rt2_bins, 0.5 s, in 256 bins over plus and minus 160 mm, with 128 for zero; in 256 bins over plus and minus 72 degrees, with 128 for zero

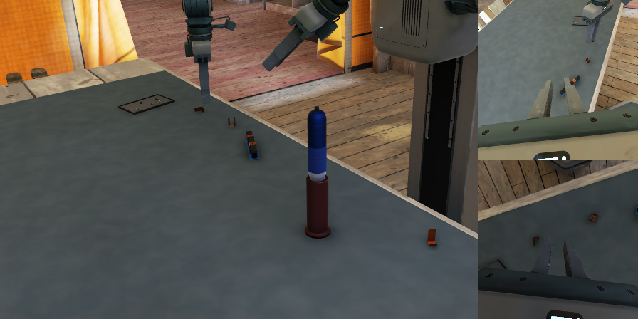R 598 -263 62, 1 0 -100, 43 90 0, 25. L 602 102 240, 36 -61 -71, -87 -50 0, 26. Base. Camera 1254 1118 573, -43 -80 -42, -86 50 -6

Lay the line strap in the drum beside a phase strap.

0 117 173 149 128 128 113 204 128 128 128 128 128 128 203 128 128 128
